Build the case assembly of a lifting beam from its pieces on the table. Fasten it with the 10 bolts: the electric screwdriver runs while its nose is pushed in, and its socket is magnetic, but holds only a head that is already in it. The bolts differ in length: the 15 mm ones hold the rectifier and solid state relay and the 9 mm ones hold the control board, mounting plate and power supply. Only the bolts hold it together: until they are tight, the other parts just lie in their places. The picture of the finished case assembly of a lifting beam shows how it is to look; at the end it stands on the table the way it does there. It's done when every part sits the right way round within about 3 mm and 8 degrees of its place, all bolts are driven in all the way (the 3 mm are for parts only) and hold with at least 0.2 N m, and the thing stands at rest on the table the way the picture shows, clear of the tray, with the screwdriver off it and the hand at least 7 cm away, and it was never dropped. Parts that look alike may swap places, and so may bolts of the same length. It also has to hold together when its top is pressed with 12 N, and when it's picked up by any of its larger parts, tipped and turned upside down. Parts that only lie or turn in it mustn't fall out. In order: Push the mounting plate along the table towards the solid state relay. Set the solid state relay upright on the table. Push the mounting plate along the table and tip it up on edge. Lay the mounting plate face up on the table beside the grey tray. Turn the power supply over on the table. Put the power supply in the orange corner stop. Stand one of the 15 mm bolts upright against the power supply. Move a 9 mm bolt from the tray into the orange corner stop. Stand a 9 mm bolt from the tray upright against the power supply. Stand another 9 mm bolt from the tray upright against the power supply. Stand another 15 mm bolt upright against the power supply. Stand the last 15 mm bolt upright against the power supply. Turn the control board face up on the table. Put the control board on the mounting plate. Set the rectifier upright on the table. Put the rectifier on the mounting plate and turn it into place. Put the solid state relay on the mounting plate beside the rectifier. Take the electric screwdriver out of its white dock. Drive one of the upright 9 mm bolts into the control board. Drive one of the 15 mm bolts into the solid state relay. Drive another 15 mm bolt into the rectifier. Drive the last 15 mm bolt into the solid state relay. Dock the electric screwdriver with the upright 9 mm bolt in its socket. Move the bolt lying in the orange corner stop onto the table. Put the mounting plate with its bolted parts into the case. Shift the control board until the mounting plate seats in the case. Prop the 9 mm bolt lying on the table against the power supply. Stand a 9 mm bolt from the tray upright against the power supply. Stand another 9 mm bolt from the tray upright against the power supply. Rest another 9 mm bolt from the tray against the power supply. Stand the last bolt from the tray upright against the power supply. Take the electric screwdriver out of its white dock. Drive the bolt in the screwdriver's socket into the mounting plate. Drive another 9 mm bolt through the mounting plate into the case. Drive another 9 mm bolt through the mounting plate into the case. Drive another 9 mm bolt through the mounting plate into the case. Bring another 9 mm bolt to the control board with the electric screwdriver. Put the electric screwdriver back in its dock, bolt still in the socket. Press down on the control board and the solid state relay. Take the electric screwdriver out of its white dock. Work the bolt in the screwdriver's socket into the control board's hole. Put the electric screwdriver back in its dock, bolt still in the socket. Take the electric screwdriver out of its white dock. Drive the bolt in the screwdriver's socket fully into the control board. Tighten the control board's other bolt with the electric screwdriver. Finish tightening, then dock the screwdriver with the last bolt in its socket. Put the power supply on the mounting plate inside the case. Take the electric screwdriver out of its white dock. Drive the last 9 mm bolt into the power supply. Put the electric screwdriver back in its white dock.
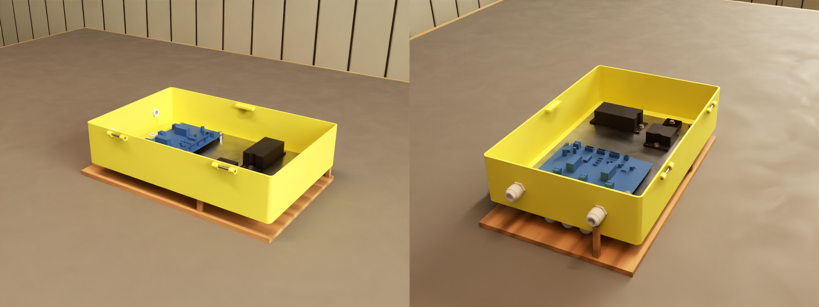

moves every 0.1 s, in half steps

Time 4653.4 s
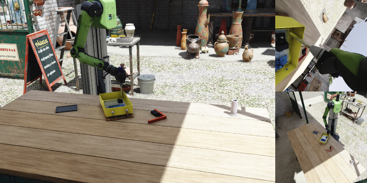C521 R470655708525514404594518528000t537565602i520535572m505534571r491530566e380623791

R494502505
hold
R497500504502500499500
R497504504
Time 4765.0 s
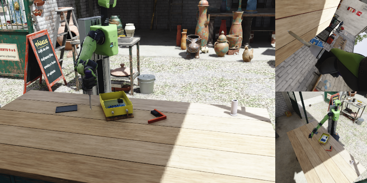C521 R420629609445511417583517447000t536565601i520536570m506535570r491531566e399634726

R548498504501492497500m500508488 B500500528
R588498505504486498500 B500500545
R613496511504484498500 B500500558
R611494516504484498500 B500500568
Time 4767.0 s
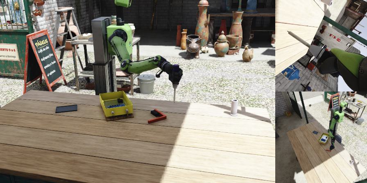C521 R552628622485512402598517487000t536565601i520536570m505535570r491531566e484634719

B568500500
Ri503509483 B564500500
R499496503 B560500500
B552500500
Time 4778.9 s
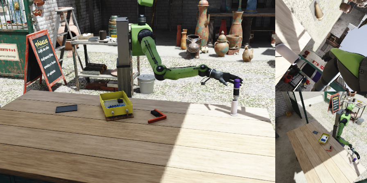C521 R648655676541513410589516542096t515488623i521606624m504606625r488607622e536646719

R496498511
hold
hold
hold
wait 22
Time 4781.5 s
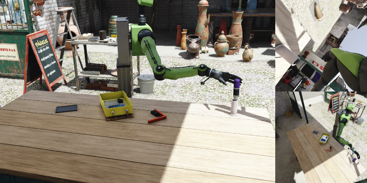C521 R648655676541513410589516543096t515488623i521606624m504606625r488607622e535646719

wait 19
Ri501500500r500497501
Ri502500500m501500500r500477499
Ri502500500m502500500r501443481
Ri502500500r502440455
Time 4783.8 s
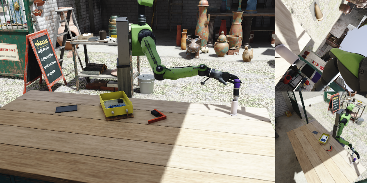C521 R648655676541513410589516543096t515488623i523606624m505606625r488562613e535646719

Rr502462450
hold
Rr501499489
Rr501500495
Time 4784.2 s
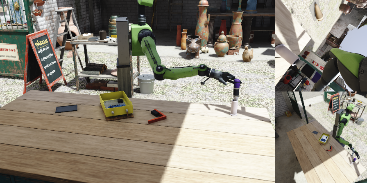C521 R648655676541513410589516543096t515488623i524606624m506606625r490539570e535646719

Rr500501496
hold
hold
hold
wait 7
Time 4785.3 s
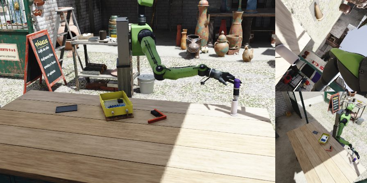C521 R648655676541513410589516543096t515488623i524606624m506606625r490540566e535646719

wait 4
R500498500
R500490500
R500476500e500476500
R501460502e501458502
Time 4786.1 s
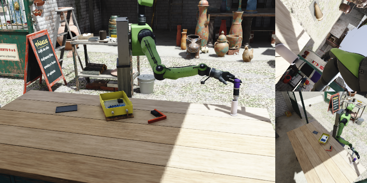C521 R648653676541513410589516543096t515488623i524606624m506606625r490540566e535644718

R501446502e501444502
R501440502e501438502
R500436500e501432502
R500438500e500430504
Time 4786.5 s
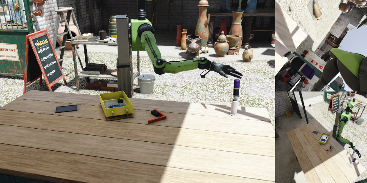C521 R648641676541512410589515542096t515488623i524606624m506606625r490540566e535633718

R500444500e501432506
R500456500e502440508
R502470499e502454508
hold
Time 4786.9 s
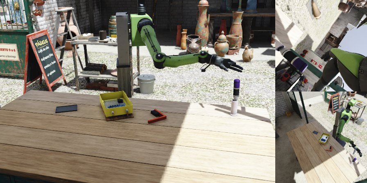C521 R648632676541512409589516542096t515488623i524606624m506606625r490540566e535623718

hold
hold
hold
hold
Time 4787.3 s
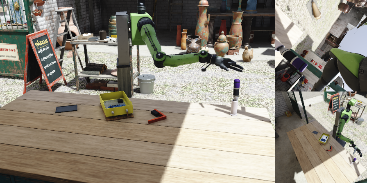C521 R648631676541512410589516543096t515488623i524606624m506606625r490540566e535623718

hold
R499498503
R499490503
R500474500e500474500
R500458500e501456502
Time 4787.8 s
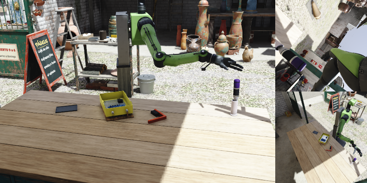C521 R648629676541512410589516542096t515488623i524606624m506606625r490540566e535621718

R500446500e501440502
R501440502e501436502
R500436500e501430502
R502438499e500428504
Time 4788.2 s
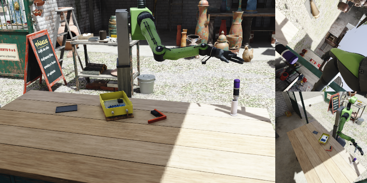C521 R648617676541511409589515542096t515488623i524606624m506606625r490540566e535610717

R500444500e501432506
R501454502e502440508
R501470502e502454508
R502488499
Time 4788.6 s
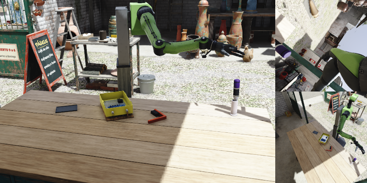C521 R648608676541512409589515542096t515488623i524606624m506606625r490540566e535600718

hold
hold
hold
hold
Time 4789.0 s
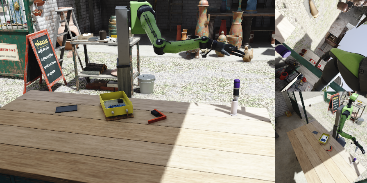C521 R648608676541512410589516542096t515488623i524606624m506606625r490540566e535600718

hold
R498500501500500500500 B500500497
R489500490500502500500 B500500486
R468498464501506502500 B500500468
R440494440504510503500 B500500452
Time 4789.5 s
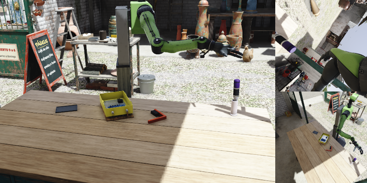C521 R639608667536513407591516537096t515488623i524606624m506606625r490540566e528597714

R432494435504512505500 B500500447
R452496459504508503500 B500500455
R498500501500500500500 B500500473
R547502540496492497500
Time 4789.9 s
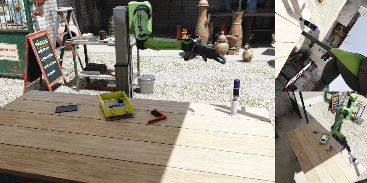C521 R607607642519515403596517521096t515488623i524606624m506606625r490540566e507588706

R577504559496490497500
R569504552496492497500
R541500531497494499500
R514498511
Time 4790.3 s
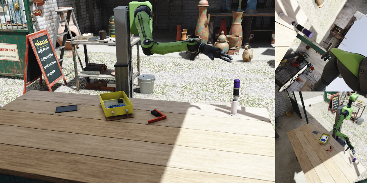C521 R621608653525512404595516527096t515488623i524606624m506606625r490540566e516599712

hold
hold
R501500502
hold
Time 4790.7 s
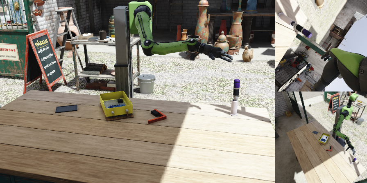C521 R621608653525512404595516527096t515488623i524606624m506606625r490540566e516600713

hold
hold
R500498500
R501492502
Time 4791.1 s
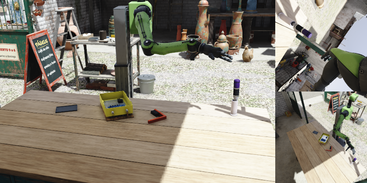C521 R621608653525512404595516527096t515488623i524606624m506606625r490540566e516600713

R501482502e500484500
R500482500
hold
hold
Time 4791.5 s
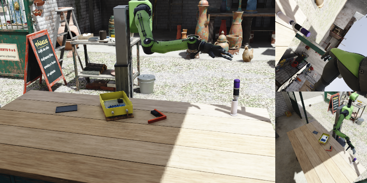C521 R621605653525512404595516527096t515488623i524606624m506606625r490540566e516597713

hold
hold
hold
hold
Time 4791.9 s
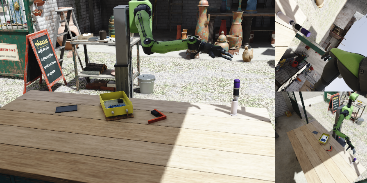C521 R621605653525512404595516527096t515488623i524606624m506606625r490540566e516597713

hold
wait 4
R496508502504500498500t500507501i500488501m500492500
R490524502510502498500t500512501i500484501m500488500
R481544502518506496500t500512501i500487501m500488500
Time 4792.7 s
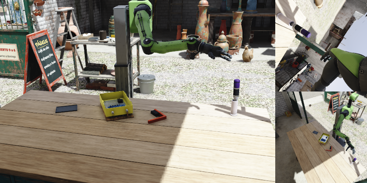C521 R620607653525515404595514527087t515495624i524595625m506599625r490540566e515598713

R471562505526508494500t500505500m500495500
R463576506531508492500t500505500m500495500
R456582510533510491500t500505500i500498500m500498500
R451582510534512493500t501517501i500492500m500492500r500500498
